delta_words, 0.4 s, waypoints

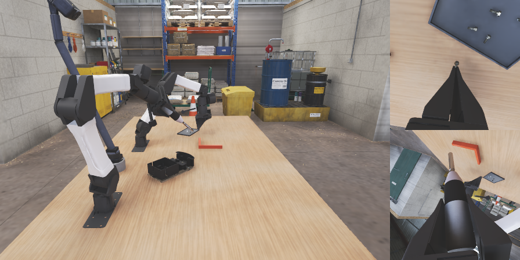R -108 241 1027, 57 50 65, -77 60 22, 36. L 17 453 1517, 11 99 -12, 15 10 98, 2. Camera 498, 0 30 96, 100 1 0

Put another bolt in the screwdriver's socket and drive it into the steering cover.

R right 0 tipaway 0 close 10 L right 42 up 31 near 150 tipnear 17 ccw 17 tipleft 2 close 2
